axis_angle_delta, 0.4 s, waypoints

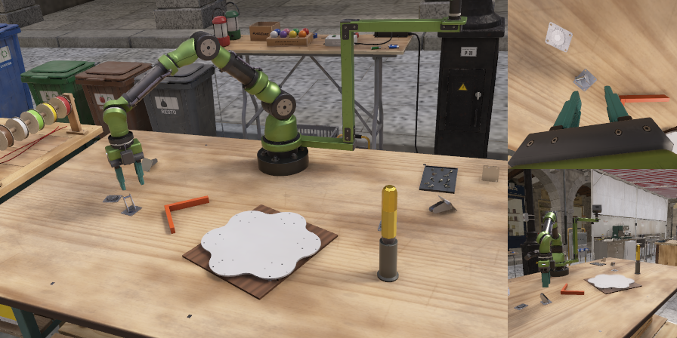R 371 -331 92, -1 0 -100, -75 66 1, 44. Camera 1436 589 783, -80 -39 -45, -39 92 -10

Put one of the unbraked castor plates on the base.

position: 1.0 -1.9 -3.3; rotation: -0.04 -0.06 1.00 4.7
